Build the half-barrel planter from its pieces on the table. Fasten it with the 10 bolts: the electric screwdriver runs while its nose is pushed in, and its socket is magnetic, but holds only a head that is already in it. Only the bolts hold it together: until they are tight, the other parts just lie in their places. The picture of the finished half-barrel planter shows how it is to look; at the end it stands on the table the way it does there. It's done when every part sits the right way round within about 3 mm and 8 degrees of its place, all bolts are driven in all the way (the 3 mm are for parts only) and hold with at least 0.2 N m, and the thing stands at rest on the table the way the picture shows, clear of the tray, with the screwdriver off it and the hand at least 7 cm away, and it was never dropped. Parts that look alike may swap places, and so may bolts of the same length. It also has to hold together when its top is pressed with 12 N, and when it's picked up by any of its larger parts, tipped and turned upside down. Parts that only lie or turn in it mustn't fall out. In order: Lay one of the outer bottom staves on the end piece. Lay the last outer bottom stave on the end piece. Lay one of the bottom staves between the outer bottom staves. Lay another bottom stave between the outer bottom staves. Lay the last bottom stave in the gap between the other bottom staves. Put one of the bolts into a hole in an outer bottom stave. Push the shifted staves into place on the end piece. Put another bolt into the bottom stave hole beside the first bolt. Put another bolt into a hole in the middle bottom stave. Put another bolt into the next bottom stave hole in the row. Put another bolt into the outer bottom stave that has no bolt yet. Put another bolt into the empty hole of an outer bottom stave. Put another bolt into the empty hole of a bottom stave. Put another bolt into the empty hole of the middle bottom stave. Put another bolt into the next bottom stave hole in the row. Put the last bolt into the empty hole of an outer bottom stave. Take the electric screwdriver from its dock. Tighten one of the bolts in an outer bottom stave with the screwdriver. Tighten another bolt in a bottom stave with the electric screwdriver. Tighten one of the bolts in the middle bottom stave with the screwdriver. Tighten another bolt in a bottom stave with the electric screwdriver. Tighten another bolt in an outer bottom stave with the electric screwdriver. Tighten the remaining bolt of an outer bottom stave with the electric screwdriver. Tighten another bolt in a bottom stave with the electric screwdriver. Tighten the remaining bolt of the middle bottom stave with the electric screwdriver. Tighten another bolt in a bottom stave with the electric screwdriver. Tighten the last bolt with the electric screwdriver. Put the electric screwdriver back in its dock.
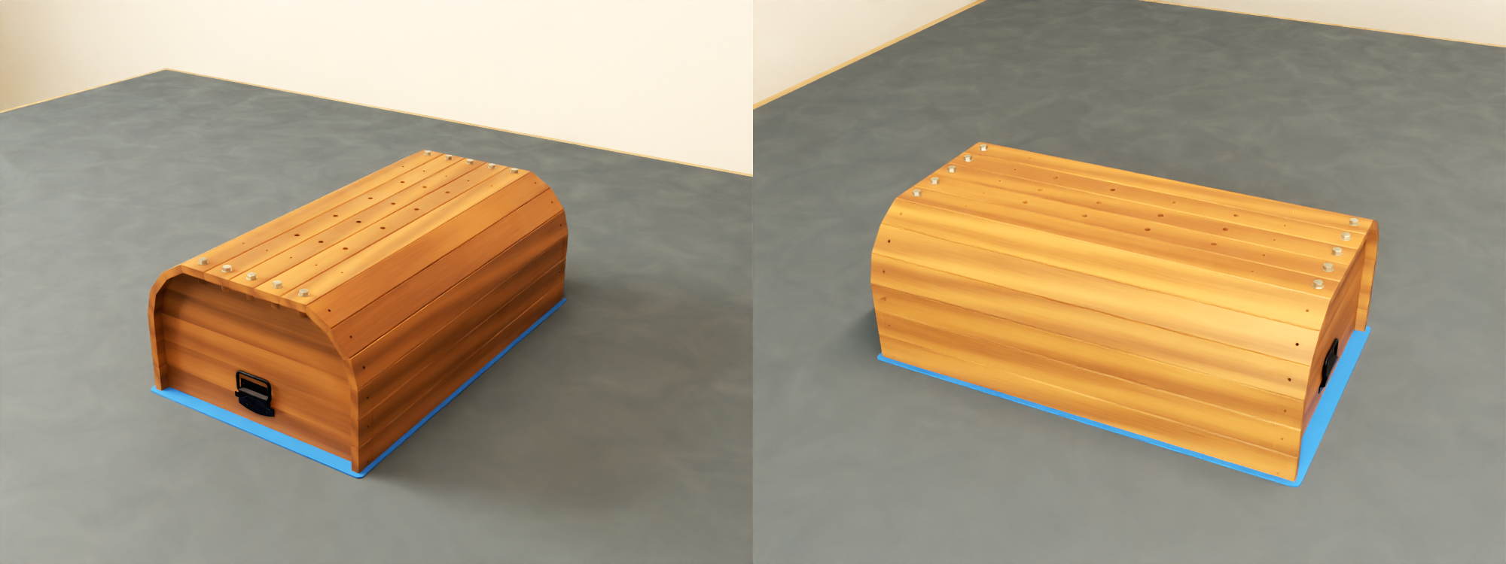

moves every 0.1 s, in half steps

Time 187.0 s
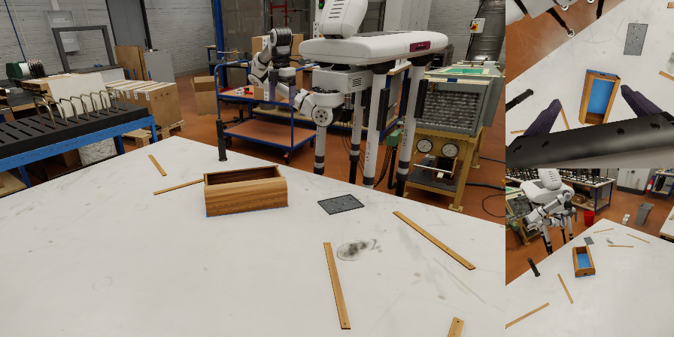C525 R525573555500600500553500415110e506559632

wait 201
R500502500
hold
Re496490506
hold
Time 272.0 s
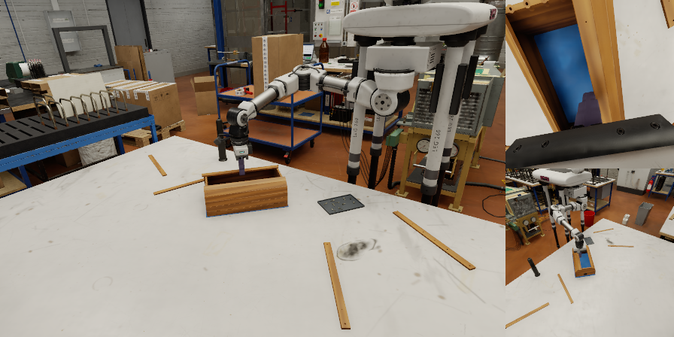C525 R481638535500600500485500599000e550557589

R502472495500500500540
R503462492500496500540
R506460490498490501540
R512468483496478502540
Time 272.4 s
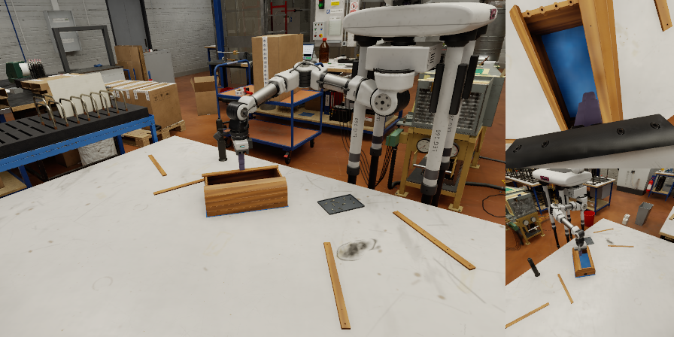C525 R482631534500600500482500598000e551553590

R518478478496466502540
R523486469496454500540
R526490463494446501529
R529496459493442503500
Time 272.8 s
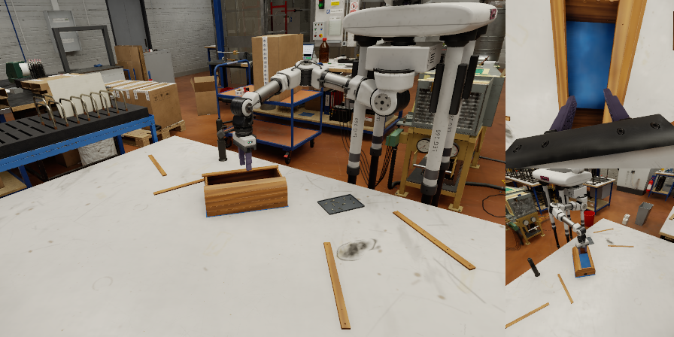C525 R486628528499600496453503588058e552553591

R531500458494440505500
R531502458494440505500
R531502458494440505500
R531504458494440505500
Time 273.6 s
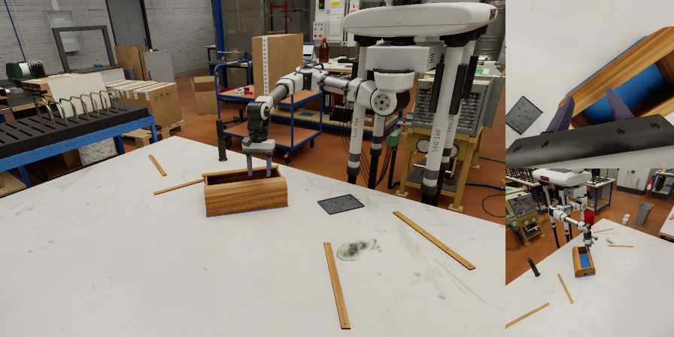C525 R499629510498599486402501521058e552558592

R529508459494440510500
R531510458494440510500
R533510457495440512500
R531510458495440513500
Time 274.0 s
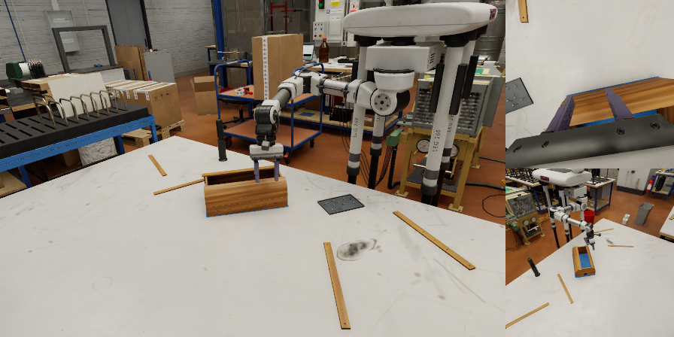C525 R506631501498598480403493478058e551562592

R529510459495440513500
R532512460494442514500
R532512460494442514500
R532512460494442514500
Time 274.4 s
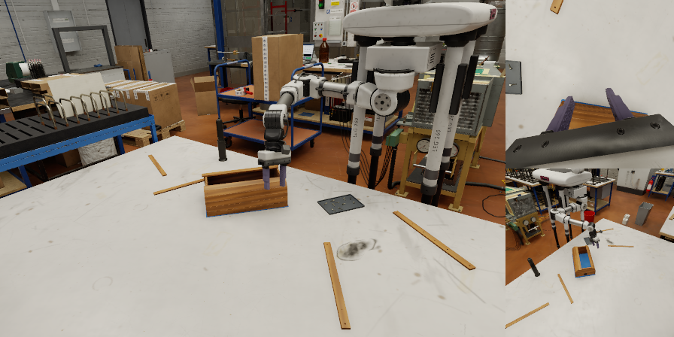C525 R512633493497597475421482441058e550565590

R531512458494440516500
R529514459495442518500
R531514458495442518500
R531514458495442518500e489524487
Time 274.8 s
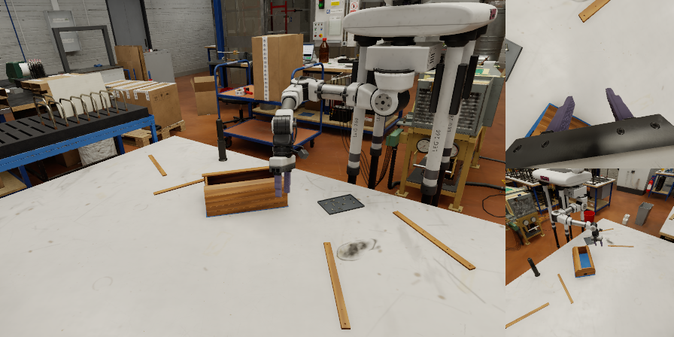C525 R519636484497596471455472415058e548568588

R532516460494442519500
R531516458494442519500
R531512458494444521500
R530518461495444522500
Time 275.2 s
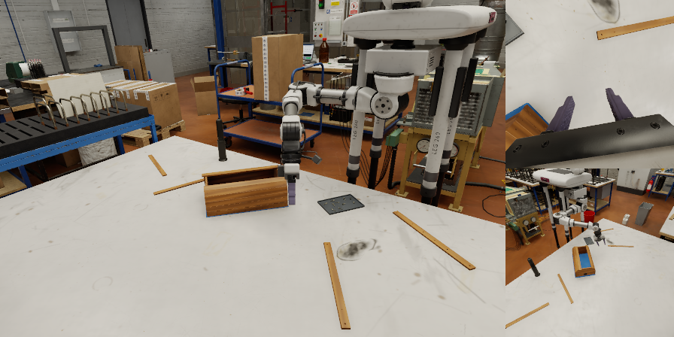C525 R526639476497594465498465406058e545573585

R530520461495444522500
R531518458495444522500
R532520460495444522500
R534520459494444525500
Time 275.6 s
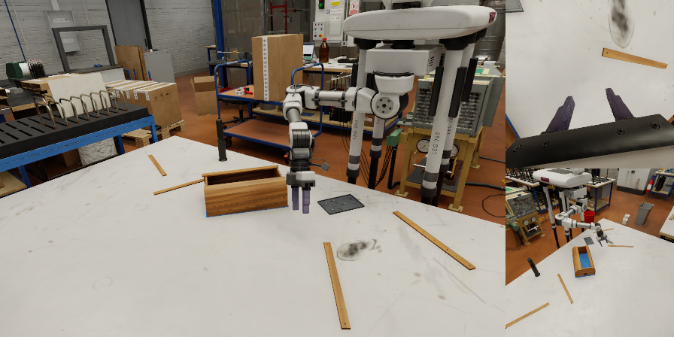C525 R532643468497592461540466415058e542575580

R532522460494444525500
R532522460494446525500
R532524460495446527500
R531524458495446527500
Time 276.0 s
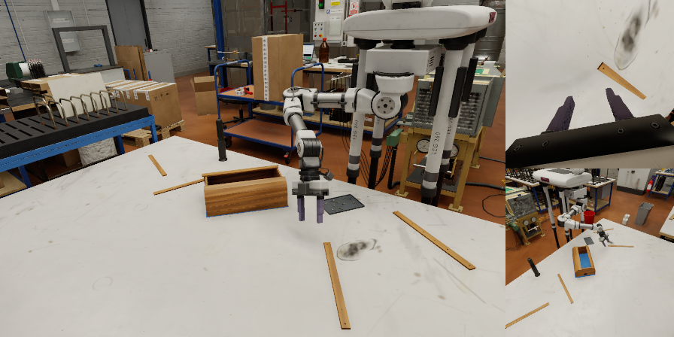C525 R539648460496590456575474440058e538576574

R529526459495446527500
R528528462495450527500
R527528465494454525500
R524528471495460522500
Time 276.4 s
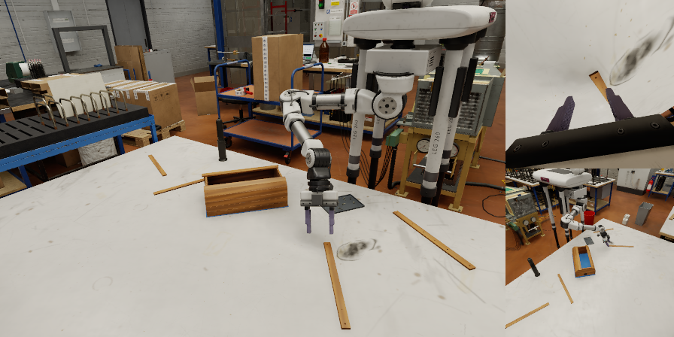C525 R545653452496587452595489472058e535577567

R518528478498468519500
R514522482498478514500
R510516488497484508500
R505510493498490505500
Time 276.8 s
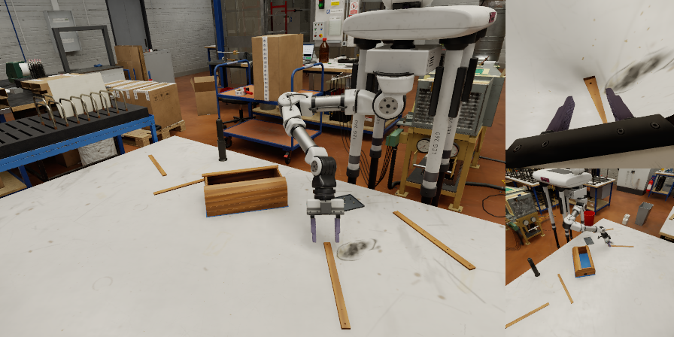C525 R548658448496586449600498490058e533579562

R503506496
R503504496501498502500
hold
hold
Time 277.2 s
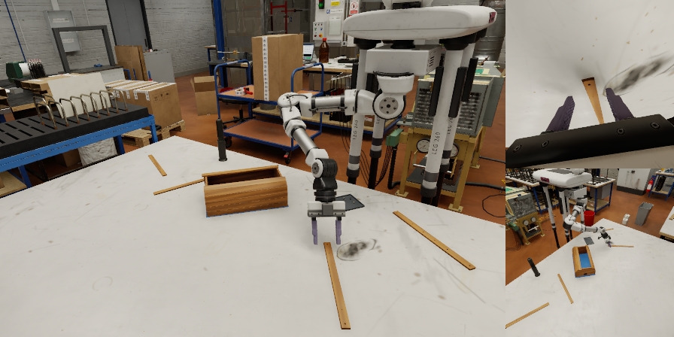C525 R548659448496586449600500493058e533579561

hold
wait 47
R499500498500500500476
R498500487504500500500
R499502474513500498500
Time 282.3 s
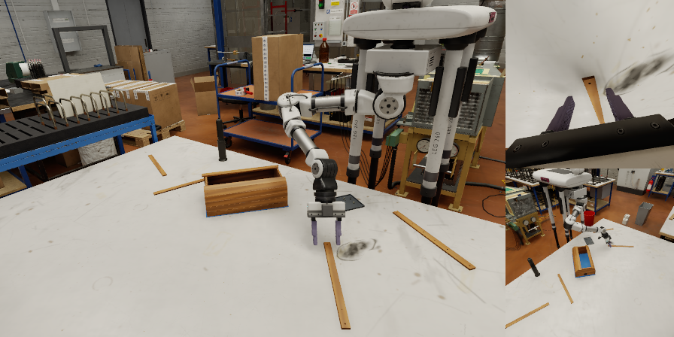C525 R548659446496587451600500493058e532579560

R498504454521500498500
R497506439530500499500
R495504427537500498500
R496502424538500497500
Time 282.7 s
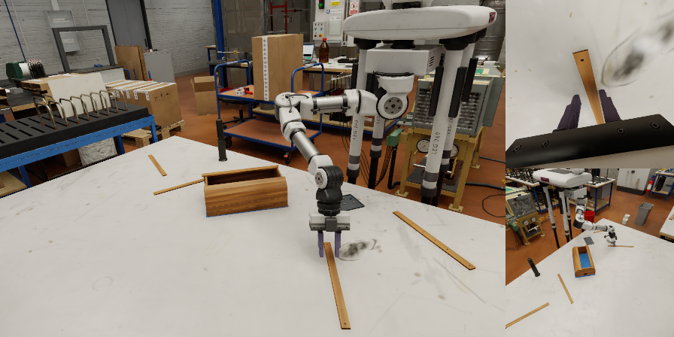C525 R547660433498596472600500493034e527573536

R497500421537500498500
R497500426535500499500
R498502436530500499500
R499502452523500498500
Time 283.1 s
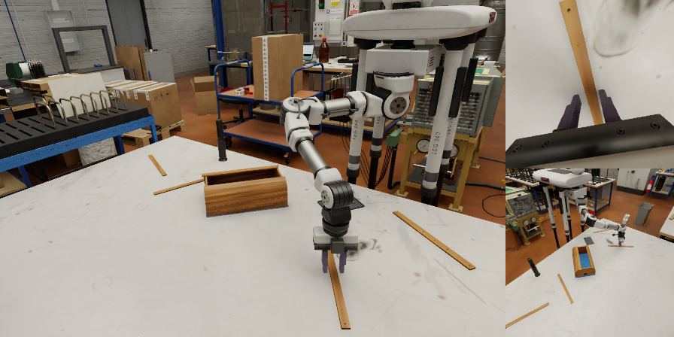C525 R547661419500600495600500493034e530572508

R499508471515500499500
R499512485509500500500
R499516494
R498514496
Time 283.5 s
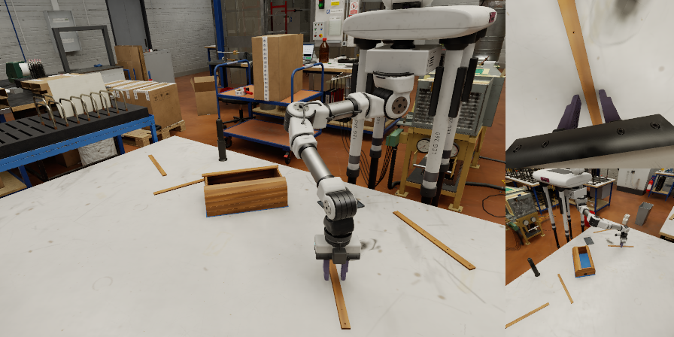C525 R547663416500600501600500493034e533574500

R497510499
R500506500
hold
R500502500
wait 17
R500500500
R500498500
hold
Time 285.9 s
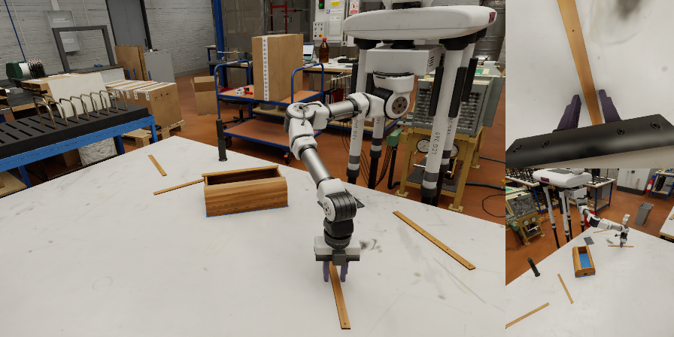C525 R547664416500600500600500493034e533574499

R500498500500500500497
R500498500
hold
hold
hold
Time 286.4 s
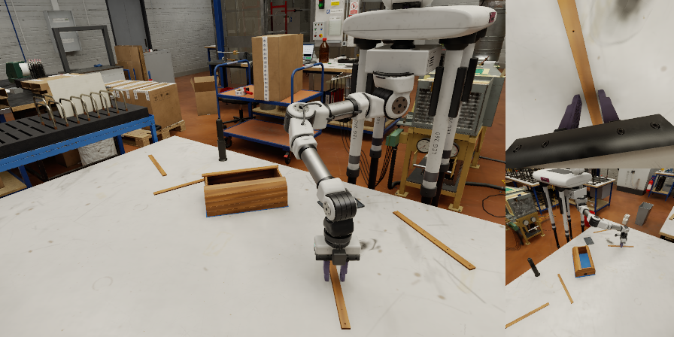C525 R547663416500600500600500493031e533574500

R500500500500500500497
hold
R500500500500500500497
hold
